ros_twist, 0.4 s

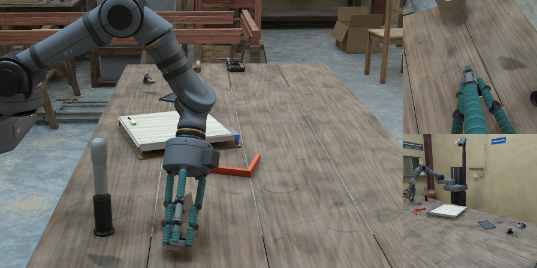R 545 -318 51, -13 -58 -80, -90 -27 34, 38. Base. Camera 586 -1400 649, 1 94 -33, 100 -1 -1

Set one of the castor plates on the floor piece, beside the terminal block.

twist: {linear: {x: 0.000, y: 0.006, z: 0.009}, angular: {x: -0.62, y: 0.07, z: -0.26}}
gripper: {position: 0.029}
cmd_vel: {linear: {x: 0.000, y: 0.000}, angular: {z: 0.000}}
